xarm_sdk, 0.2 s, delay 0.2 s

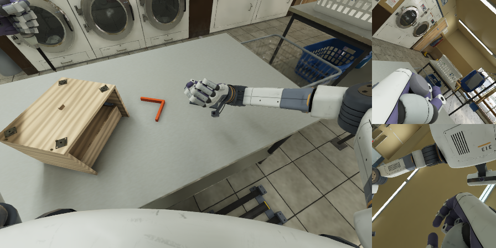R 476 39 295, 18 89 43, -96 7 26, 3, tips 17 34 106, 18 60 108, 7 43 74, -10 40 66, -21 39 59. L 557 457 431, -14 -99 -4, -99 14 -4, 0, tips 34 -65 102, 20 -40 66, 5 -39 66, -10 -34 62, -22 -32 59. Base. Camera 123 7 589, 58 5 -81, 9 -100 0
right.set_servo_cartesian([475.8, 39.4, 295.2, 31.1, 60.0, 113.5])
right.set_gripper_position(24)
right.move_thumb(17.2, 34.0, 106.4)
right.move_index(18.0, 60.1, 108.3)
right.move_middle(6.5, 43.3, 74.2)
right.move_ring(-9.5, 40.2, 65.7)
right.move_little(-20.9, 38.7, 59.3)
left.set_servo_cartesian([557.2, 457.4, 430.8, -133.6, -86.6, -144.2])
left.set_gripper_position(0)
left.move_thumb(34.5, -65.2, 102.1)
left.move_index(20.3, -40.1, 65.6)
left.move_middle(5.3, -38.8, 65.7)
left.move_ring(-9.5, -34.0, 61.7)
left.move_little(-22.2, -32.4, 58.8)
base.move(0.0, 0.0, 0.0)

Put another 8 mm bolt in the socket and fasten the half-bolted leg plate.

right.set_servo_cartesian([475.5, 39.2, 295.1, 31.0, 60.0, 113.4])
right.move_thumb(17.0, 34.4, 106.8)
right.move_index(18.0, 59.1, 108.2)
right.move_middle(5.7, 43.3, 74.4)
right.move_ring(-9.6, 40.3, 65.6)
right.move_little(-20.7, 38.6, 59.4)
left.set_servo_cartesian([561.4, 487.7, 399.1, -106.6, -86.6, -170.7])
left.move_thumb(33.4, -66.6, 101.2)
left.move_index(20.9, -47.1, 56.6)
left.move_middle(6.3, -45.8, 56.7)
left.move_ring(-10.7, -44.0, 54.7)
left.move_little(-22.5, -42.2, 47.9)
base.move(0.1, -0.1, 0.0)
